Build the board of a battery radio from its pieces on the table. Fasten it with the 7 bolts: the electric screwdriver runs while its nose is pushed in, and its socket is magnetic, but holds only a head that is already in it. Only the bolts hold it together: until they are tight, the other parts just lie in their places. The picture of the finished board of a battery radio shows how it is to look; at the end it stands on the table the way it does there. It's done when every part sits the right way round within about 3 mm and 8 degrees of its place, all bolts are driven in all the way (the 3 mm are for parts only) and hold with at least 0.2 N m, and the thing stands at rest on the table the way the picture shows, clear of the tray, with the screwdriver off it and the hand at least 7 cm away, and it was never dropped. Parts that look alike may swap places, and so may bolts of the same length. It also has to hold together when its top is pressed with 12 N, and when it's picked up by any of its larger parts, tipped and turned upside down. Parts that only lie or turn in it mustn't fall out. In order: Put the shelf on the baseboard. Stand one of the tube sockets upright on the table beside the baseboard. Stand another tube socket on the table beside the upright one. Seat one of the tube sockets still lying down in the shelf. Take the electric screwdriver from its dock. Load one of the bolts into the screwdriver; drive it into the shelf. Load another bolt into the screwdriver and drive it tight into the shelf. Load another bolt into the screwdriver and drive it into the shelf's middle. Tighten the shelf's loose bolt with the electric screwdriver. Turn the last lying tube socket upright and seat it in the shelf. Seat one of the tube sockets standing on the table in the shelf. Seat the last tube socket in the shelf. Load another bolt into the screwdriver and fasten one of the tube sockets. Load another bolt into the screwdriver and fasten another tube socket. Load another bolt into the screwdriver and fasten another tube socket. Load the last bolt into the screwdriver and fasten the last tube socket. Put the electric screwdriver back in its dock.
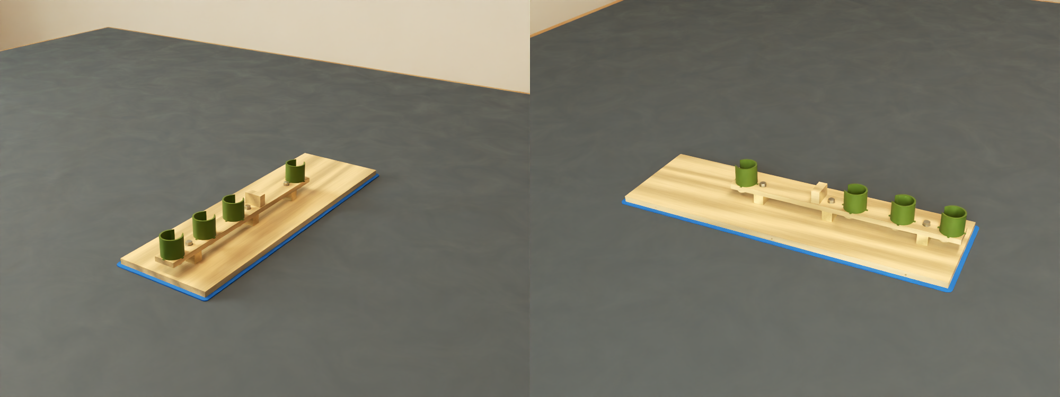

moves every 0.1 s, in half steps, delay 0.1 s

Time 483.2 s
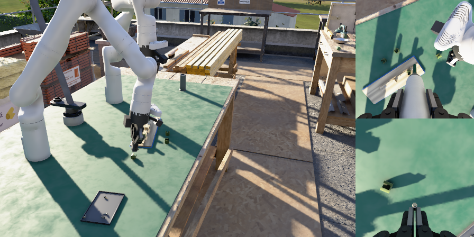C525 R460656516489599496542501409002e414517528 L472601551499600499439498421032e441529623

R509492524522476467500e441470430
R508494520521478469500e449482411
R508494520522480473500
R508494520523480476500e463502403
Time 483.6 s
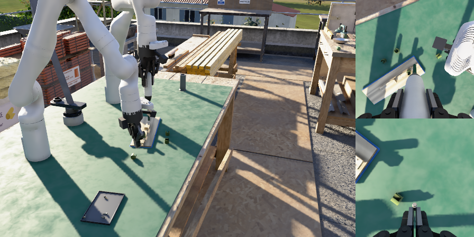C525 R462655521512599510558501419002e404513513 L472601551499600498439498421032e441529623

R508494520523480476500
R506498519525480477500
R506498519525480477500
R506496519528478478500
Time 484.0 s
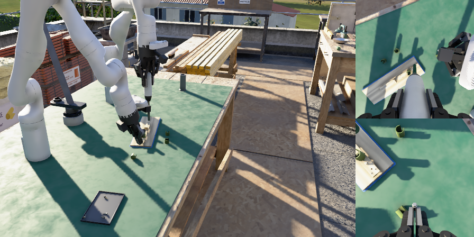C525 R463654525525593527571502429002e397516492 L472601551499600498439498421032e441529623

R507494523531478477500
R506494525535474476500
R508492528542470476500
R509490528546470477500
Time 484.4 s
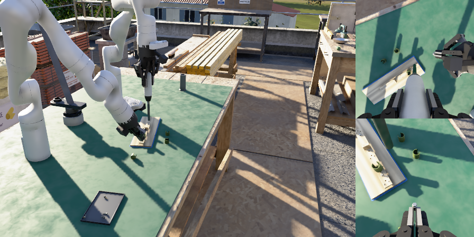C525 R464653531532580551583503445002e391534461 L472601551499600498439498421032e441529623

R510490533545470479500
R509490537540474482500
R513492538534480488500
R512494540523486493500
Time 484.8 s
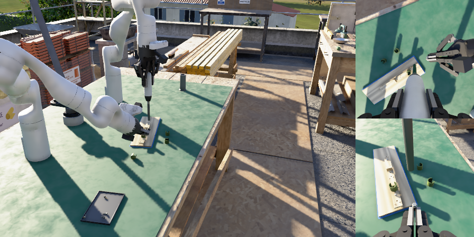C525 R466651538528556578593503464002e390563441 L472601551499600499439498421032e441529623

R511494542513492498500
R511494537
R508498526
R504500514
